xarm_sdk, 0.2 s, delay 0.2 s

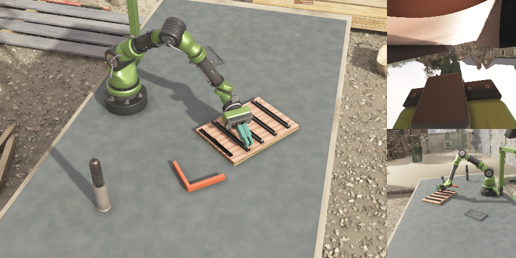R 520 -155 58, 58 -72 -38, 78 63 0, 5. Camera 716 -1380 1203, -23 71 -66, 96 29 -2
arm.set_servo_cartesian([519.7, -155.4, 58.2, -180.0, 67.4, 129.0])
arm.set_gripper_position(48)

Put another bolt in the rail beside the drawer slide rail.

arm.set_servo_cartesian([519.6, -154.2, 52.8, -180.0, 67.4, 129.0])
arm.set_gripper_position(43)
